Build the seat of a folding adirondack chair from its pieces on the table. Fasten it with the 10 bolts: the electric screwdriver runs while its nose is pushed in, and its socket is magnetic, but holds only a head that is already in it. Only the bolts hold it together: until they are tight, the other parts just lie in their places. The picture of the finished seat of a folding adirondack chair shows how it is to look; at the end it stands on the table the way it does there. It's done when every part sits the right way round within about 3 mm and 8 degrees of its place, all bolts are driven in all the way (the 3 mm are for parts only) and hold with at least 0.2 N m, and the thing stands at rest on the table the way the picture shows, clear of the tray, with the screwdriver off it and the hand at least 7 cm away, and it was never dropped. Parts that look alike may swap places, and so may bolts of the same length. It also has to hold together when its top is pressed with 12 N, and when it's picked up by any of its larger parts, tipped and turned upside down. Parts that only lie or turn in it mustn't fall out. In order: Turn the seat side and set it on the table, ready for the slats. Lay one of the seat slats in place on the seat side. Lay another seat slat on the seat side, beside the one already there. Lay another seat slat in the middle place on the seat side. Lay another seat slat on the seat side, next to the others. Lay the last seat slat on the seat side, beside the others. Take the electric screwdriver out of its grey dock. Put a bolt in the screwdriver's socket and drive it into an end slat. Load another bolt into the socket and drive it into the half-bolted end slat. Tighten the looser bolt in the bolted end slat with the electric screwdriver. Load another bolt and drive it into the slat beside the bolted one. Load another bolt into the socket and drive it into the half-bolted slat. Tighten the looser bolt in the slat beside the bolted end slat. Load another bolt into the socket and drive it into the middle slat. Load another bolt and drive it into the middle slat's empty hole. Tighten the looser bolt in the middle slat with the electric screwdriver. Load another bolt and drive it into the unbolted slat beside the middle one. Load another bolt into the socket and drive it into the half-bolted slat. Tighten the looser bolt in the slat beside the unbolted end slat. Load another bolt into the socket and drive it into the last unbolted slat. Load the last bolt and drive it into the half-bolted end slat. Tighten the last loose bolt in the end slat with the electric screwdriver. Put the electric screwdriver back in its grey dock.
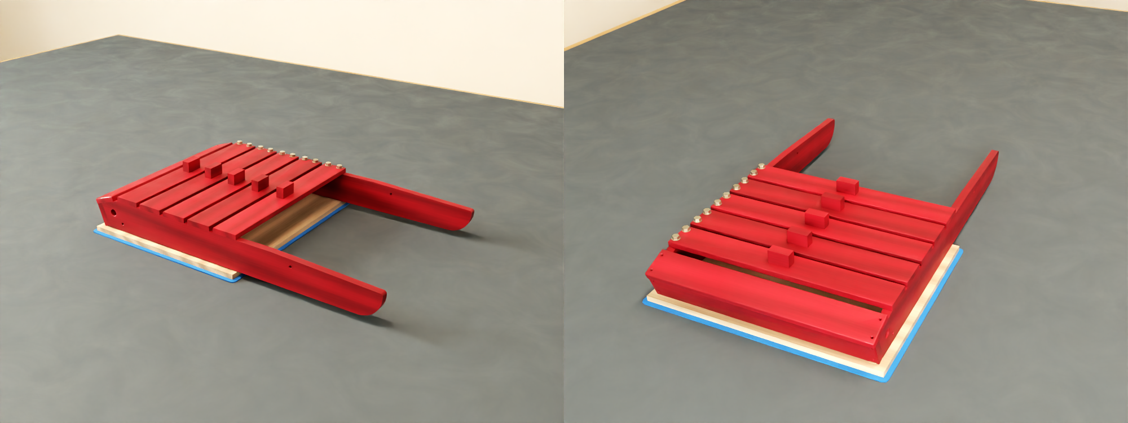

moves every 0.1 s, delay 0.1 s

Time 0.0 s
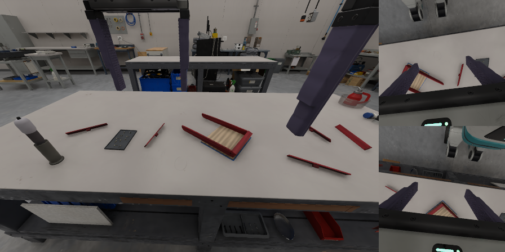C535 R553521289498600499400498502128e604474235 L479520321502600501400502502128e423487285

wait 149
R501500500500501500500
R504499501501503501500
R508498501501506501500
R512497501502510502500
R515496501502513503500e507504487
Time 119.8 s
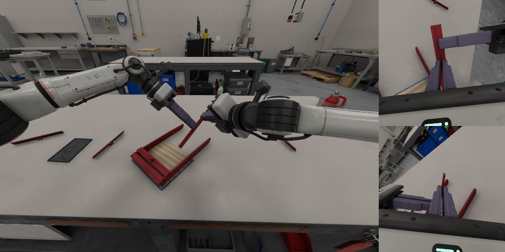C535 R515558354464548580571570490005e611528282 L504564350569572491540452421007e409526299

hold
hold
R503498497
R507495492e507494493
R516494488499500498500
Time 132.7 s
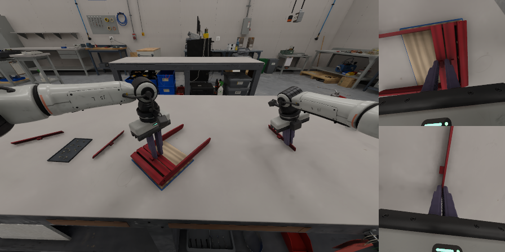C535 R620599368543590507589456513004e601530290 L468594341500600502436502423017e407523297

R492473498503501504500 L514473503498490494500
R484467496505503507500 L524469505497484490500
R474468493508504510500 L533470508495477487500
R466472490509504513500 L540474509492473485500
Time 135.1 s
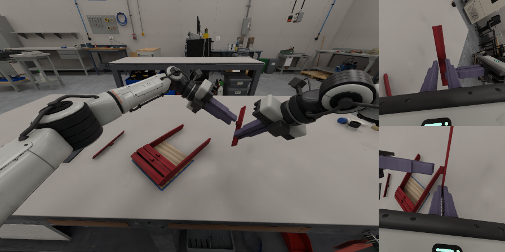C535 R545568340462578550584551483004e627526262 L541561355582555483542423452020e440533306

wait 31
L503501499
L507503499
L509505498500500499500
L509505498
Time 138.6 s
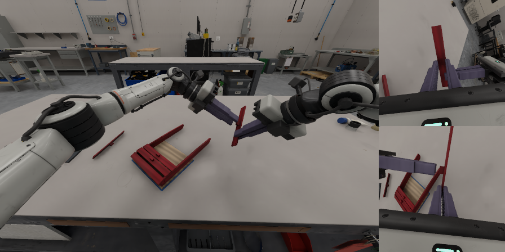C535 R545568340462578550584551483004e627526262 L543562355582554483541423452020e441534306

L508505498
L507504499
L504502500
hold
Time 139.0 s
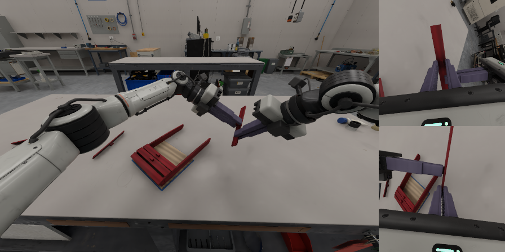C535 R545568340462578550584551483004e627526262 L546564354583554483541422452020e443535306

hold
L500500500499500500480
hold
L500500500500500500500
hold
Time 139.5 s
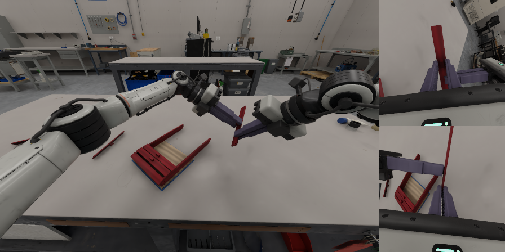C535 R545568340462578550584551483004e627526262 L546564355583554483541422453020e444535306

hold
hold
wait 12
R500500500500501500515
Re500496498
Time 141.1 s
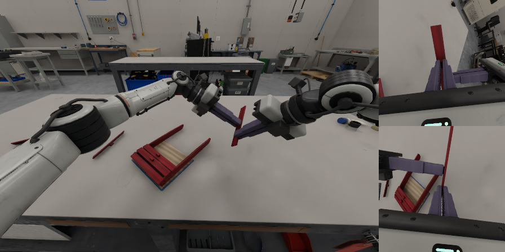C535 R545568340462578550584551483004e627526262 L546564355583554483541422452007e444535306

R501500500500500500500
L500499500
R500499500
hold
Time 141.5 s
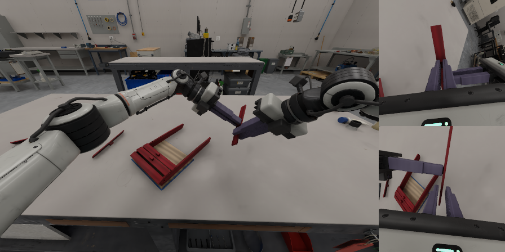C535 R545567340462578550584551483019e627524261 L546563354583554483541422452007e444535306

R500498499
R503494496
R507486491
R511475486
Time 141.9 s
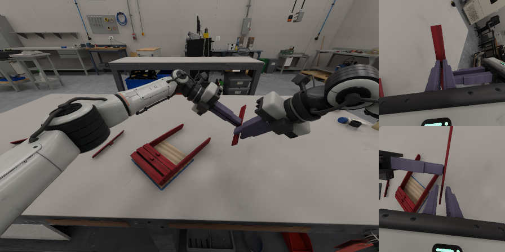C535 R546565339462578550584551483019e627524261 L546563354583554483541422452007e444535306

R514466483 L496501499502501501500
R513464484 L486503498505503503500
R510468487 L474505498510507505500e479491500
R507477492e502493494 L462509496517512508500
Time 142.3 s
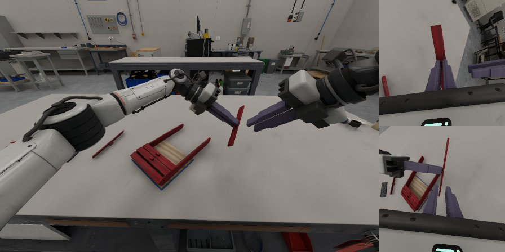C535 R551551332462578550584552483019e630522254 L542564354580557484542426447007e441534306

R504487495 L455512495522517511500
R501495498 L453513496524520513500e476483496
L453509496524522514500
L454511495523524515500
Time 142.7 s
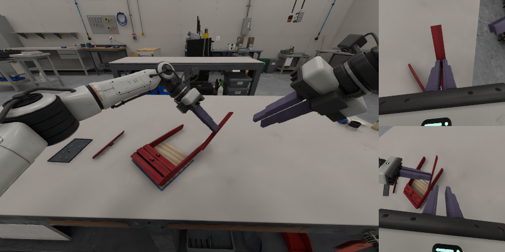C535 R553546330462578550584551483019e630521252 L523569352565575487533457416007e429529305

L455511496521526515500
L456511497519527516500
L456510496517527516500
L455510496515528516500
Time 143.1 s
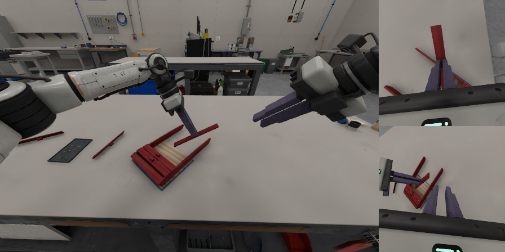C535 R553546330462578550584551483019e630521253 L503574349542591493501491400007e422523302

L455513496513529516500
L456517496511530517500
L458521497509528517500
L464524498506525515500
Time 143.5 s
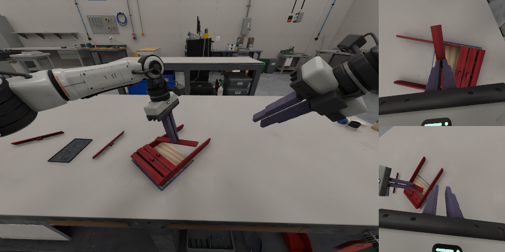C535 R553546330462578550584551483019e630521253 L484581347516599499458505409007e416520300

L474525499504519512500
L486523499502511507500
L495517499501505503500e501502500
L498511500500502501500
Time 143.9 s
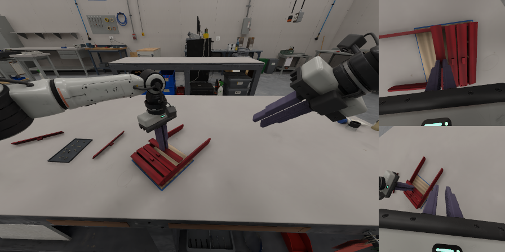C535 R553546330462578550584551483019e630521253 L474591346501600502437502423007e414522300

L500504500
R500499500 L500501500
hold
hold
hold
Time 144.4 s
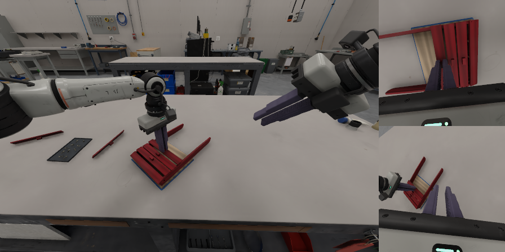C535 R553545330462578550584551483019e630520253 L474592346501600502436502423007e414521300

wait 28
L500501500
L500502500
L500503500500500501500
L500503500
L500502500
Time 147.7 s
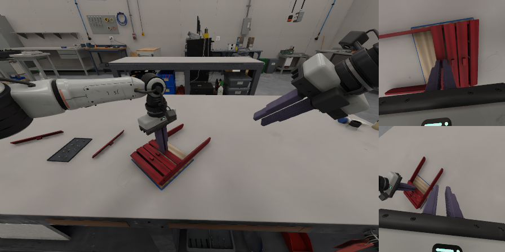C535 R553545330462578550584551483019e630520253 L474593346500600502436502423007e414521300

L500502500
hold
hold
hold
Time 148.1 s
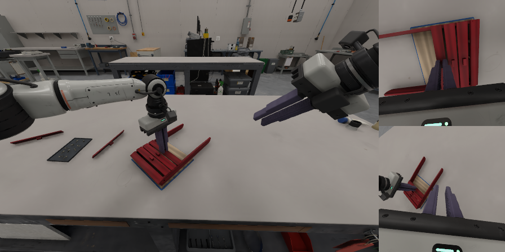C535 R553545330462578550584551483019e630520253 L474594346500600502436501423007e414522300

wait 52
L500500500500500500514
L500500500500500500510
hold
hold
hold
L499496501
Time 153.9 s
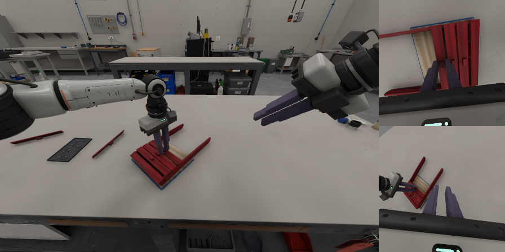C535 R553545330462578550584551483019e630520253 L474594346500600502436501423021e414522300

L497490501500499500500
L490483505501494501506
L481477510501487503500
L472478515502479504500
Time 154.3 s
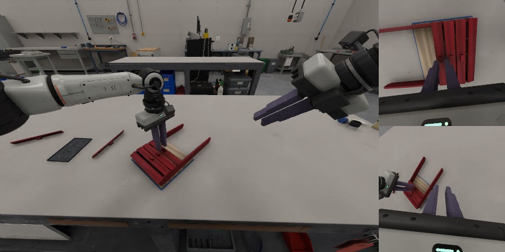C535 R553545330462578550584551483019e630520253 L470588348499600503441501419017e413520299

L465484519504471505500
L461491521505467506500
L461495521505465507500
L462498521506465506500
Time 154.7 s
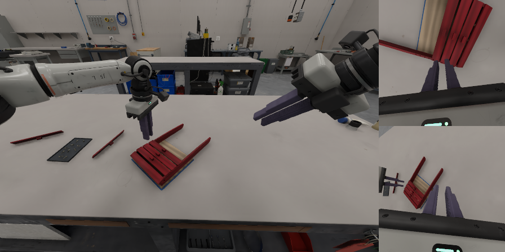C535 R553545330462578550584551483019e630520253 L455582357489599505482503402017e412516298

L464499520508465506500
L464500519509465506500
L465501519510466506505
L464503519511466505500
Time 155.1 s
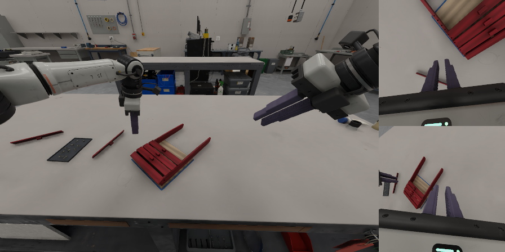C535 R553545330462578550584551483019e630520253 L438582366477597507535515408017e412516298

L464504519512467505500e500500501
L463508519513467505500
L463512519514467504497
L466518517513470503500
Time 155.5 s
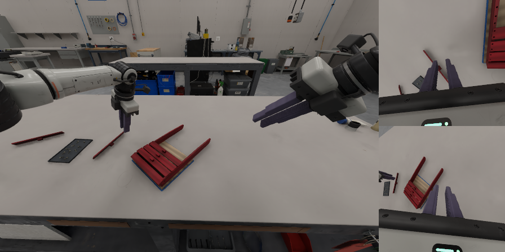C535 R553546330462578550584551483019e630521253 L422586375466593510574533441022e413518299

L471521514512475503500
L480521510509483503500
L487518506505491502500
L493514503503496501500
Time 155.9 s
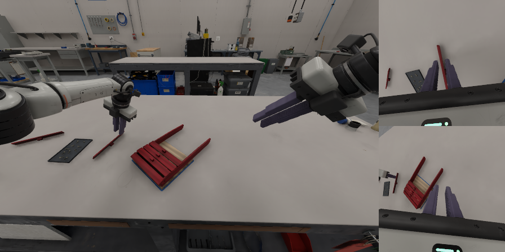C535 R553546330462578550584551483019e630521253 L410595380459590511587543474019e414524300

L496508502
L499503501
L500501500
hold
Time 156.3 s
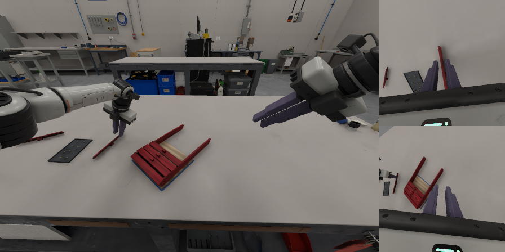C535 R553546330462578550584551483019e630521253 L408598381458590512587544477019e414527301

hold
hold
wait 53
L498503501
L497507501
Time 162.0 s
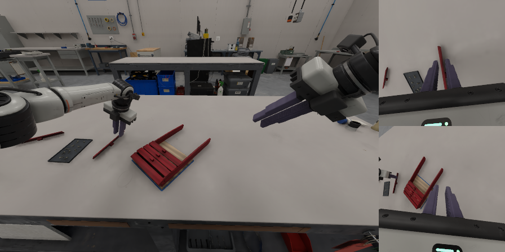C535 R553546330462578550584551483019e630521253 L408598381458590512587544477019e413526301

L496509502
L496509502
L497508501
L497506501
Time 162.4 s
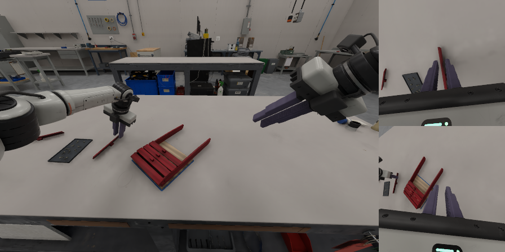C535 R553546330462578550584551483019e630521253 L407601382458590512587544477019e414529301

L498504500
hold
L500500500
L500500500499500500481
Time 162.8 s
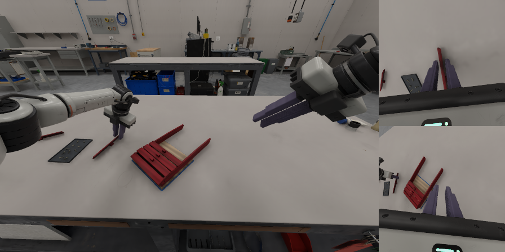C535 R553546330462578550584551483019e630521253 L406603382458590512587544477019e413530301

L500500500
hold
hold
hold
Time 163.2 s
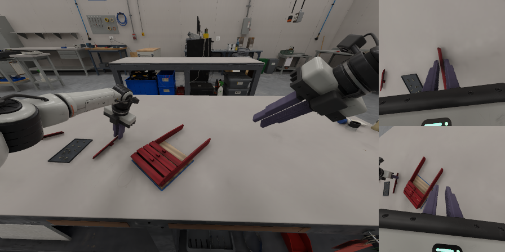C535 R553546330462578550584551483019e630521253 L406603382458590511587544476006e414530301

hold
hold
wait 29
R498501501 L500499500500500499500
R493502502500499499500 L501492500
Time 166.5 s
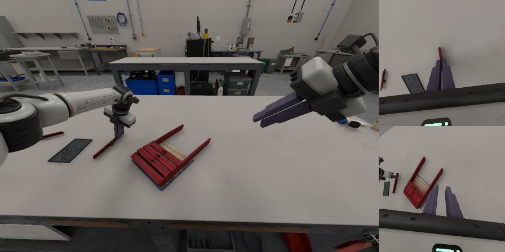C535 R553546330462578550584551483019e630521253 L406603382458590511587544477004e414530301

R484503504500497498500 L502482499502500496500
R474505508500494497500 L507470496504498491500
R465507510499492496500 L513463492505496485500
R459509512499491495500 L523461486507495479500
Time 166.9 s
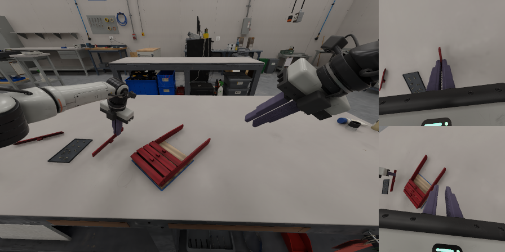C535 R546547333462579548586549487019e627519259 L408595381464592514590538479004e409525299

R456509513500489495500 L531463480508495473500
R456509513500488495500e468488534 L537465476508494469500e456492466
R456509514500489495504 L542469474506493467500
R456509513500488495500 L546473473505493466500
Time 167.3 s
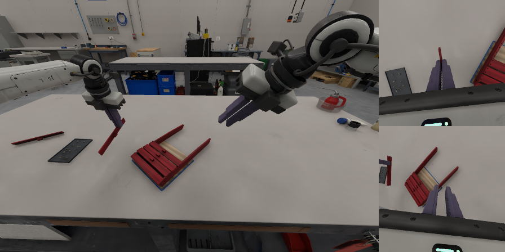C535 R527551339461583540591542501019e614514275 L420578373499597525599504489004e391518286

R456510513500488495500 L550477474503494464500
R456511513500488496497 L553482477502495464500
R458513513500488496500 L556489483500496464500
R460516513500489496500 L557498491499497464500
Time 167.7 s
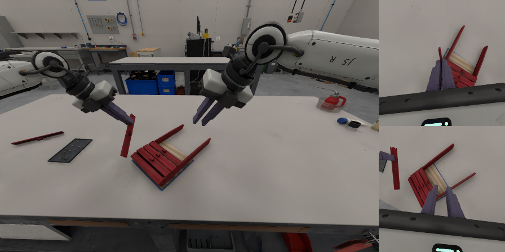C535 R507555345461586532592534518023e596512288 L441568362544583533589454498004e377524273

R463518513500491497500 L555506500498498465500
R470520512500493498500 L550514508497499468500e504530509
R479519510500495499500 L542519513497499472500
R487515507 L533519514498499479500
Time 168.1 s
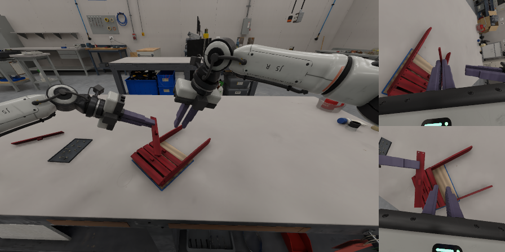C535 R491563351462589526590530531020e579515296 L465569361579552533555416502004e375536272

R493511504 L523515511499500485500
R497506501 L514510507499500492500
R499503500 L506506504499499497500
R500501500 L502502501
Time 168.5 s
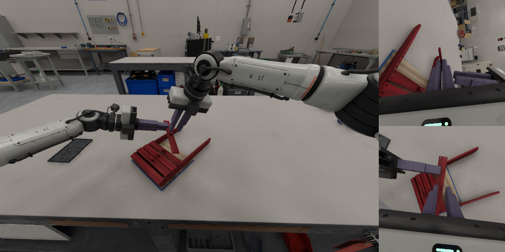C535 R487568353462589525590529533020e575518298 L475576365589533531534406504004e380548277

L500501500500500500500
L500501500
hold
hold
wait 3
